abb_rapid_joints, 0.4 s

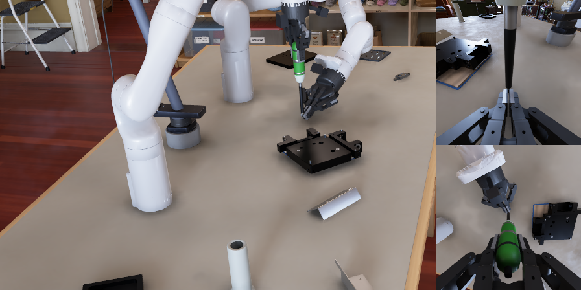R joints 51 37 -19 71 12 74 -29, 318 149 227, -1 -1 -100, 66 -75 0, 31. L joints -50 83 -57 113 15 46 109, 331 172 35, -38 -80 -47, -91 42 1, 2. Camera 810 -1582 851, -36 82 -44, 93 35 -12
T_ROB_R: MoveAbsJ [51.3,37.5,-19.3,70.5,11.9,74.4,-29.1], vmax, fine, tool0;
T_ROB_R: g_MoveTo 30.7;
T_ROB_L: MoveAbsJ [-50.2,83.0,-57.5,112.5,15.1,45.7,109.3], vmax, fine, tool0;
T_ROB_L: g_MoveTo 2.4;

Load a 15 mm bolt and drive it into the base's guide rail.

T_ROB_R: MoveAbsJ [54.6,36.7,-13.2,70.6,8.1,73.9,-51.3], vmax, fine, tool0;
T_ROB_R: g_MoveTo 0.0;
T_ROB_L: MoveAbsJ [-50.2,83.0,-57.5,112.5,15.0,45.7,109.3], vmax, fine, tool0;
T_ROB_L: g_MoveTo 1.3;
